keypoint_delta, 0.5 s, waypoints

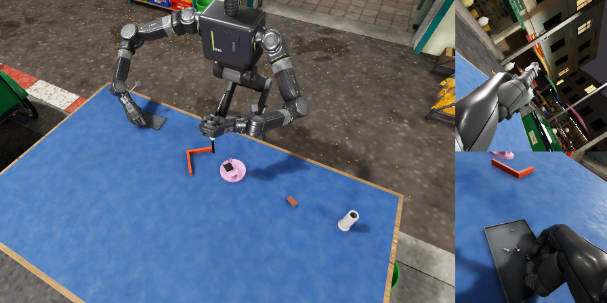R -453 1066 979, 32 94 12, 37 0 -93, 6, tips 18 32 106, 18 62 108, 6 44 74, -10 40 66, -21 39 60. L -110 727 699, -87 -22 45, 43 12 89, 0, tips 66 -95 79, 22 -50 89, 5 -46 85, -11 -41 79, -29 -47 75. Base. Camera 1065, -1 81 59, 100 1 0

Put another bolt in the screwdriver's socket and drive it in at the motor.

R500502500503500496499500506t500505500i501491500m500500500r500500499l500500500 L500499500500501500500501500t499500502i500501495m500500495r500499495l500501499
